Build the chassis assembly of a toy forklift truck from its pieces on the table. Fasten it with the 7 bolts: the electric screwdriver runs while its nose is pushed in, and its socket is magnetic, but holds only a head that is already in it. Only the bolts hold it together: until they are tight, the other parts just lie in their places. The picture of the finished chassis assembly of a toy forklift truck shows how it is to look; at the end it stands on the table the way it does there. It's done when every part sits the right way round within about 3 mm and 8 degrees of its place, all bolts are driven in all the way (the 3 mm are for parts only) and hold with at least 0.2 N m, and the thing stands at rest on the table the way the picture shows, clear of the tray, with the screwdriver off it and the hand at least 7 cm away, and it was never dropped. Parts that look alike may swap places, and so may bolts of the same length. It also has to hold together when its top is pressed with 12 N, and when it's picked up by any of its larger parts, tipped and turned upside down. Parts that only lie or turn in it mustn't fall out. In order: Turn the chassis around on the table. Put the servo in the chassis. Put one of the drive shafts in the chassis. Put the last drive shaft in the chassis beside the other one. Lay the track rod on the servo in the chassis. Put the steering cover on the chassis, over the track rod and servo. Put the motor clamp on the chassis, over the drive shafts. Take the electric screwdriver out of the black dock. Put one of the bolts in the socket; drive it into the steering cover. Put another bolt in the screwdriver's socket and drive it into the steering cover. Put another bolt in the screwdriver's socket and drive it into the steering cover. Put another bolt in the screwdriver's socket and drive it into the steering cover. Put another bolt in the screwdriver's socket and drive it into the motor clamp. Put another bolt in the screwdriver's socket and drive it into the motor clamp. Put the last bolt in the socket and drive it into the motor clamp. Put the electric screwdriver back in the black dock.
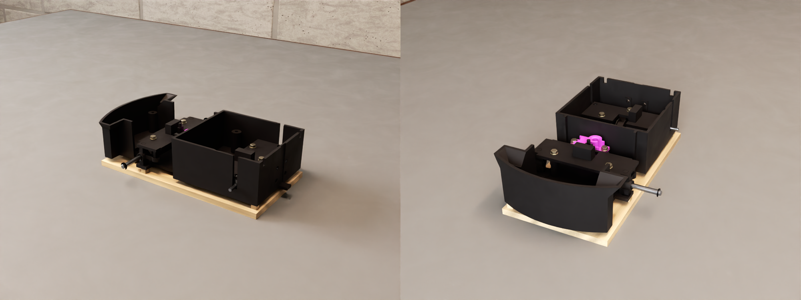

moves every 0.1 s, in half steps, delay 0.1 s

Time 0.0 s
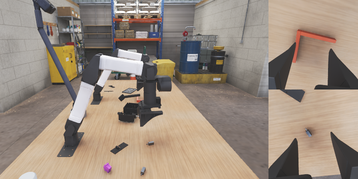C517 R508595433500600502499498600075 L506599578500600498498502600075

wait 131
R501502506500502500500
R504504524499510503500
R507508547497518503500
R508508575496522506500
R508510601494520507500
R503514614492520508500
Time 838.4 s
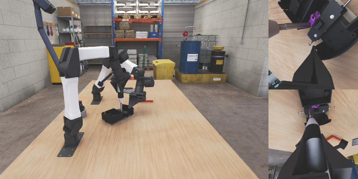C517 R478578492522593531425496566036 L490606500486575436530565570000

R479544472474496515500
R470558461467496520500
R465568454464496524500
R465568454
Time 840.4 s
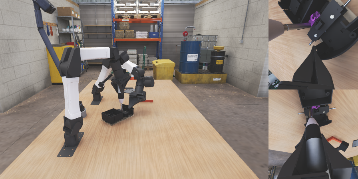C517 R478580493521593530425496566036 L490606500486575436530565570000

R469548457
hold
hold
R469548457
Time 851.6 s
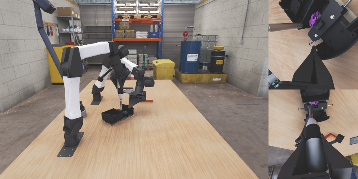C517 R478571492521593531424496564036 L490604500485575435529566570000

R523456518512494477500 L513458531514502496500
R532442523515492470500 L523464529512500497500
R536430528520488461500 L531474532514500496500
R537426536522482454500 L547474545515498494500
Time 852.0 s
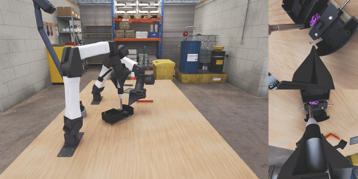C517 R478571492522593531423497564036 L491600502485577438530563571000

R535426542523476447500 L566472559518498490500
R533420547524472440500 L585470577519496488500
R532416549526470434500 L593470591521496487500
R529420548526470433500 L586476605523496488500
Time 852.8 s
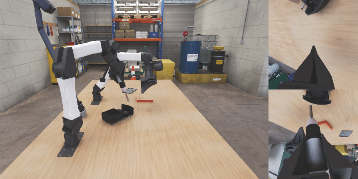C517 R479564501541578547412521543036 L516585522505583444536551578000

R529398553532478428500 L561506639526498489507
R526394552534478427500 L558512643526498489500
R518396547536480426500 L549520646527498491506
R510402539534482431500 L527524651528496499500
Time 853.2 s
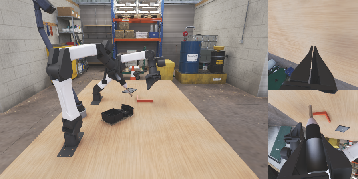C517 R479562505549568555413535534036 L528582537518585450538541583004

R501410532534484438500 L503520655530496505500
R498418527532488447500 L474496659530496505500
R500422520529492455500 L454476658529496503500
L441476653529498507500
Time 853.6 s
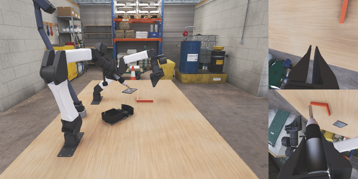C517 R477561508553556563417550526036 L539582558531586459539528588010

L433472648529500507500
L424486643529500512500
L418504639528502519500
L418512639528502519500
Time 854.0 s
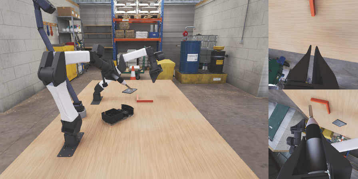C517 R476560509555552565420555524036 L538582582535589472535515592010

L426512642527502517500
L433510644527502512500
R513426510526502480500 L442506644529502507500
L439506637528502505500
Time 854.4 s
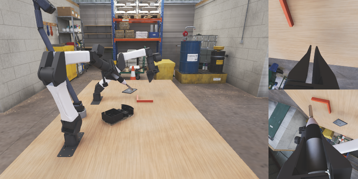C517 R476560509555552565420555524036 L533587600531593481533509594010

L434508630528502505500
L433508628529504503500
L437508629530504498500
L438512626531504496500
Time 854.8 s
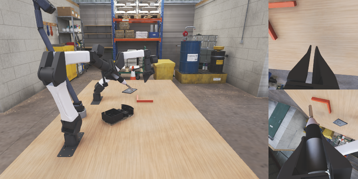C517 R476560509555551566420555524036 L523592618523597489531504595010

L439520622531502496500
L436526614531502496500
L430534606531502496500
L421542590526502500500
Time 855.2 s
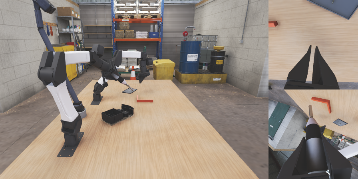C517 R476560509555551566420555524036 L511598634520598496530498595010

L416548575522500501500
L430542556518500501500
L448532542515500500500
L475512532514502496500
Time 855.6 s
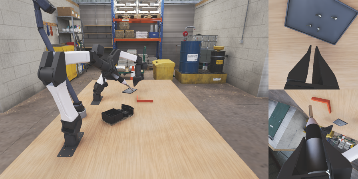C517 R476560509555551566420555524036 L496610643513599501528496596010

hold
hold
hold
hold
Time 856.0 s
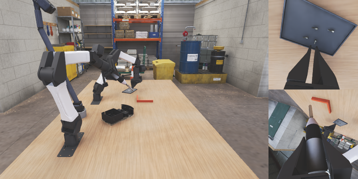C517 R476560509555551566420555524036 L494613645513599502528495596010

hold
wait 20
L501490513509502496500
L505520507506504499500
L508546503503508503500
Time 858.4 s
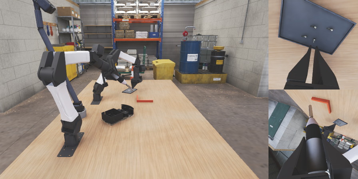C517 R476560509555551566420555524036 L494613645513599502529494596010

L504554500502508506500
L502552499
hold
R512426508
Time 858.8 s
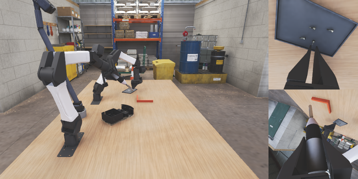C517 R476560509555551566420555524036 L495617645513599503530493595010

L501526502502504506500
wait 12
L499522503
hold
hold
hold
hold
hold
hold
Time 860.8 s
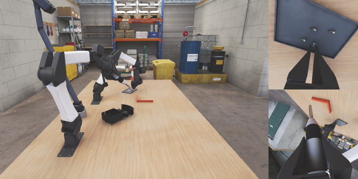C517 R476560509555551566420555524036 L495618644513599502530494595010

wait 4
L501520502
L508510503501502497500
L516498502501500493500
L519496503501500491500
L520498502500500489500
L520498502
L520498500
L513498499499500494500
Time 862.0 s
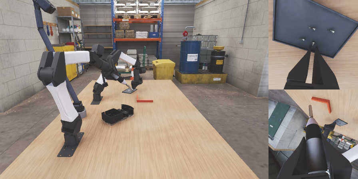C517 R476560509555551566420555524036 L495618645514599503530493595010

L504498498501500497500
L502498499500500500500
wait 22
L501508497498500501500
L498520496495500504500
L496526495
L496530495494500507500
L496532495
L495532493492500508500
L498528494
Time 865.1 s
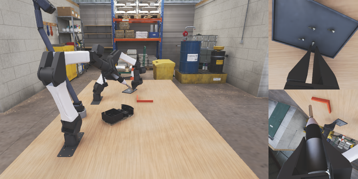C517 R476560509555551566420555524036 L495619645514599502530494595010

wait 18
R513426510
hold
hold
hold
L498520496495500504497
L501514497497500503500
L503502497500500500497
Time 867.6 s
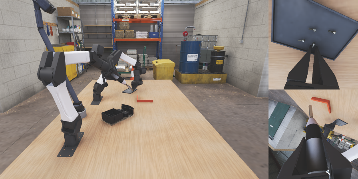C517 R476560509555551566420555524036 L495620645513599502530494595004

L506496498
L504496498499500498500
hold
L504498498
L504498498499500498505
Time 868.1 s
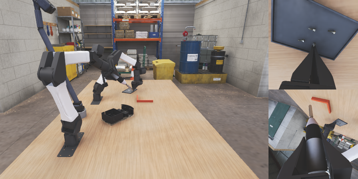C517 R476560509555551566420555524036 L495620645513599502530494595001

hold
hold
hold
hold
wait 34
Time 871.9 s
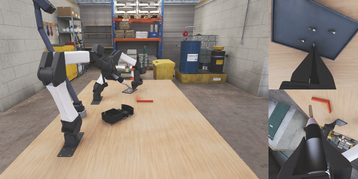C517 R476560509555551566420556524036 L495620645513599502530494595002

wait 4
L503486492498498496500
L502466484496494495500
L509452470490488491500
L519440453486482488500
L536430432482476484500
L556424411478472479500
L566426389472468479500
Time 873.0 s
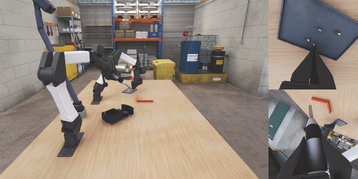C517 R476560509555551566420556524036 L495618641513599498525499597002

L567434372466466482500
L562440361461464486500
L557442352459464489500
L553438349457464490500
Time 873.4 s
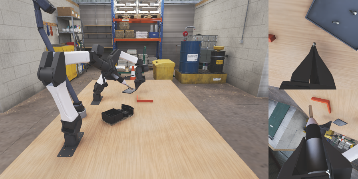C517 R476560509555551566420556524036 L504612626520597489513509599002

L548432352457464492500
L538432354455462497500
L527438354453462502500
L517444351452464510500
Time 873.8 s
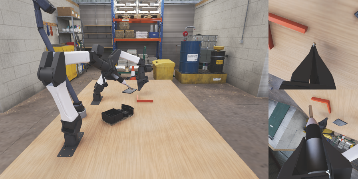C517 R476560509555551566420556524036 L510609606523594475500526597002

L512444349451464512500
L506442345451466517500
L499438344451466518500
L498434347451468518500
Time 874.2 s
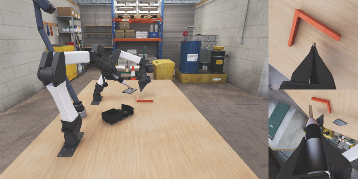C517 R476560509555551566420556524036 L514604585523588459484545588002

L500432352451470518500
L503428358452470520500
L496428363452470525500
L490426363452472529500
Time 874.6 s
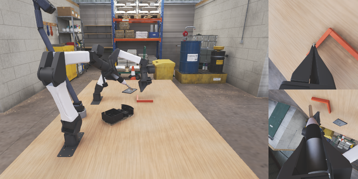C517 R476560509555551566420556524036 L513598565519581444469559575002

L482426360451474534500
L477426360451476538500
L470428358453480542500
L465434367457484542500
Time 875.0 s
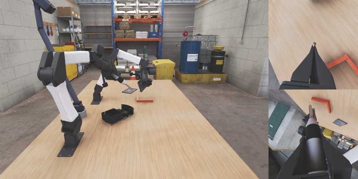C517 R476560509555551566420556524036 L511593548513573433453564561002

L460440380463488542500
L459444402471492534500
L458444427480494524500
L464448452
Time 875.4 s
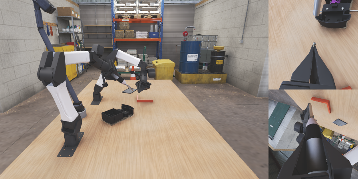C517 R476560509555551566420556524036 L505588530501564423437560549002

L470450469488496503500
L480458483
hold
hold
